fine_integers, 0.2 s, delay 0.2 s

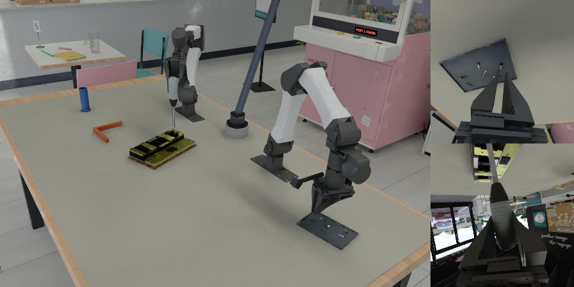R 249 -104 213, 60 61 -52, -71 70 -1, 37. L 174 596 40, 1 0 -100, -37 -93 0, 13. Camera 965 1171 723, -52 -72 -45, -82 58 3
24863,-10393,21337,-8348,19789,4592,3714,17412,59635,4019,30833,-5937,141,1324

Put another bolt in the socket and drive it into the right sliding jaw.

24863,-10393,21339,-8347,19788,4593,2714,16815,60017,3944,31084,-4750,4,1324
